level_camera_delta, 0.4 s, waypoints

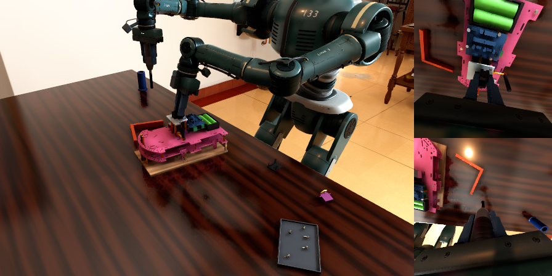R -220 381 1222, 0 100 -1, -85 0 53, 31. L -92 471 968, -23 97 -13, 50 0 -87, 18. Base. Camera 634, 0 51 86, 100 0 0

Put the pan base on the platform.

R500499500500500500469 L500505500501501499482
